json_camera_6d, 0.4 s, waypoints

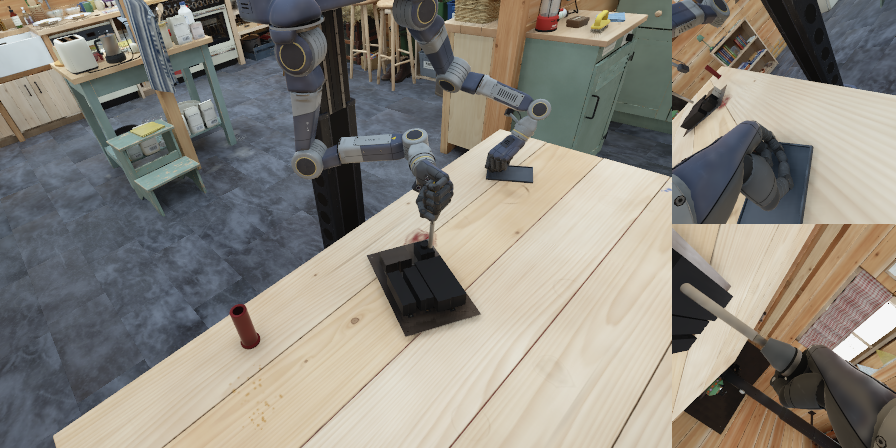R 193 -24 899, -54 64 -54, 84 33 -44, 0, tips 35 64 103, 20 37 69, 6 36 68, -9 33 62, -23 37 54. L 563 -181 1409, 11 77 62, 94 -29 20, 0, tips 18 -40 106, 19 -52 108, 7 -45 63, -10 -43 56, -22 -42 51. Base. Camera 1562, -12 -77 -62
{"right": {"position": [0.193, -0.024, 0.899], "rotation": [0.105, 0.689, 0.717, 0.835, 0.330, -0.440], "gripper": 0.000, "thumb": [0.035, 0.064, 0.103], "index": [0.020, 0.037, 0.069], "middle": [0.006, 0.036, 0.068], "ring": [-0.009, 0.033, 0.062], "little": [-0.023, 0.037, 0.054]}, "left": {"position": [0.563, -0.181, 1.409], "rotation": [-0.335, -0.561, 0.757, 0.935, -0.294, 0.195], "gripper": 0.000, "thumb": [0.018, -0.040, 0.106], "index": [0.019, -0.052, 0.108], "middle": [0.007, -0.045, 0.063], "ring": [-0.010, -0.043, 0.056], "little": [-0.022, -0.042, 0.051]}, "base": [0.000, 0.000, 0.000]}

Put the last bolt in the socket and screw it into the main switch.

{"right": {"position": [0.193, -0.024, 0.899], "rotation": [0.109, 0.687, 0.719, 0.835, 0.329, -0.440], "gripper": 0.000, "thumb": [0.034, 0.066, 0.102], "index": [0.021, 0.045, 0.058], "middle": [0.005, 0.044, 0.060], "ring": [-0.010, 0.041, 0.054], "little": [-0.021, 0.038, 0.054]}, "left": {"position": [0.562, -0.181, 1.408], "rotation": [-0.341, -0.554, 0.760, 0.933, -0.300, 0.200], "gripper": 0.000, "thumb": [0.020, -0.058, 0.095], "index": [0.023, -0.035, 0.095], "middle": [0.007, -0.045, 0.064], "ring": [-0.011, -0.043, 0.055], "little": [-0.021, -0.042, 0.051]}, "base": [0.000, 0.000, 0.000]}
